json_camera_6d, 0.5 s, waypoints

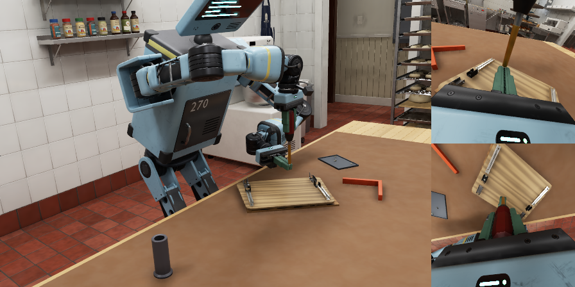R 249 -54 1377, 7 96 29, -66 26 -71, 30. L 252 79 1427, 48 37 -79, -88 19 -44, 1. Base. Camera 1352, -6 -96 -29
{"right": {"position": [0.249, -0.054, 1.377], "rotation": [0.752, 0.142, -0.644, -0.656, 0.258, -0.709], "gripper": 0.030}, "left": {"position": [0.252, 0.079, 1.427], "rotation": [0.013, -0.908, -0.419, -0.878, 0.191, -0.440], "gripper": 0.001}, "base": [0.000, 0.000, 0.000]}

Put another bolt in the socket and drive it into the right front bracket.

{"right": {"position": [0.249, -0.054, 1.377], "rotation": [0.682, 0.166, -0.713, -0.729, 0.244, -0.640], "gripper": 0.000}, "left": {"position": [0.252, 0.078, 1.427], "rotation": [0.010, -0.910, -0.415, -0.877, 0.191, -0.440], "gripper": 0.000}, "base": [0.000, 0.000, 0.000]}
